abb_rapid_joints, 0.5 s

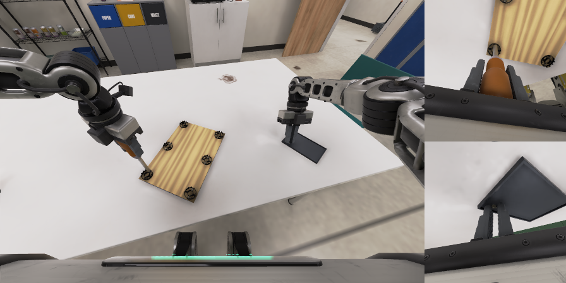R joints 82 26 -119 36 -64 95 5, 481 -323 18, -50 -1 -87, 3 -100 0, 10. L joints 119 58 -124 128 -83 74 41, 342 224 150, -1 0 -100, -39 -92 0, 37. Torso joints 371. Base. Head 0 52. Camera 115 0 477, 62 0 -79, 0 -100 0
T_ROB_R: MoveAbsJ [81.5,25.6,-119.1,36.3,-64.1,94.9,5.3], vmax, fine, tool0;
T_ROB_R: g_MoveTo 10.2;
T_ROB_L: MoveAbsJ [118.5,57.9,-124.0,127.7,-83.3,74.1,41.2], vmax, fine, tool0;
T_ROB_L: g_MoveTo 36.6;
Set_torso [370.8];
Set_base [0.0,0.0,0.0];
Set_head [-0.1,52.0];

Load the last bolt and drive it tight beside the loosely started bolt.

T_ROB_R: MoveAbsJ [81.5,25.7,-119.1,36.3,-64.1,94.9,5.3], vmax, fine, tool0;
T_ROB_L: MoveAbsJ [118.3,57.9,-124.0,127.7,-83.5,73.9,41.3], vmax, fine, tool0;
T_ROB_L: g_MoveTo 26.8;
Set_head [0.0,51.9];
